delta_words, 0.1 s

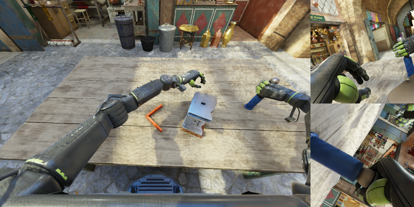R 613 433 486, 24 27 93, -97 7 23, 0, tips 16 41 124, 21 52 125, 5 43 121, -12 48 122, -27 55 109. L 259 413 488, 75 66 6, -55 66 -51, 13, tips 15 -33 125, 24 -60 126, 6 -61 125, -10 -41 66, -21 -39 59. Base. Head 0 50. Camera 563, 0 77 64, 100 0 0

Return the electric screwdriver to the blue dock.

R down 1 tipaway 0 open 20t498480500i501518500m501522503r499521501l499516501 L right 0 close 1t500500500i500500500m500501501r500500500l500500499 B500500500
